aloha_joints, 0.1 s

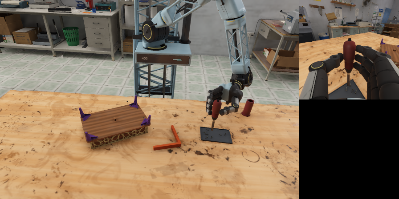R joints -42 50 14 113 -93 90 -107, 633 308 184, 80 -58 -16, -59 -81 -1, 29, tips 0 -27 176, 30 25 177, 0 26 177, -30 23 178. Torso joints 481. Camera 1359 60 702, -83 -6 -56, -8 100 2
[-0.730, 0.878, 0.240, 1.976, -1.629, 1.579, -1.870, 0.19, 0.000, -0.027, 0.176, 0.030, 0.025, 0.177, 0.000, 0.026, 0.177, -0.030, 0.023, 0.178, 0.481]

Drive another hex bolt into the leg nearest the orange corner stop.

[-0.746, 0.915, 0.230, 1.961, -1.671, 1.568, -1.844, 0.09, 0.000, -0.009, 0.169, 0.030, 0.015, 0.174, 0.000, 0.015, 0.174, -0.030, 0.014, 0.174, 0.482]
